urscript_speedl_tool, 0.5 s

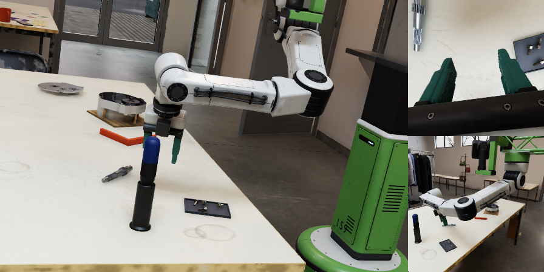R -35 440 1340, 0 97 25, 100 1 -4, 60. Base. Camera 553, 5 27 96, 99 -17 0

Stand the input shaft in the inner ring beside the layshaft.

speedl(in_tool([0.070, -0.133, 0.081, -0.19, 0.47, 0.44]), a=5)
rq_move(91)
set_base([0.000, 0.000, 0.000])
